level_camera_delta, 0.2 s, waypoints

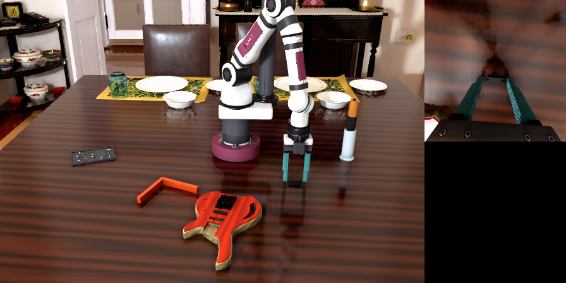R 250 682 1194, 0 100 0, 100 0 -6, 49. Camera 1467, 0 42 91, 100 1 0

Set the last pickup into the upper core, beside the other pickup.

R500502499
